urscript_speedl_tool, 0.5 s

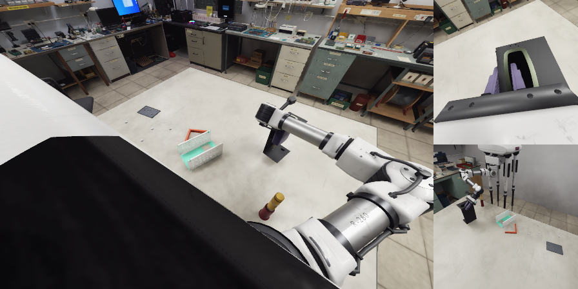R 321 463 540, 64 57 52, 64 -2 -77, 22. Base. Head 35 50. Camera 709, 0 77 64, 100 0 0

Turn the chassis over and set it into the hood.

speedl(in_tool([0.000, 0.000, 0.000, 0.00, 0.00, 0.00]), a=5)
rq_move(255)
set_base([0.000, 0.112, 0.000])
set_head([0.00, 0.00])
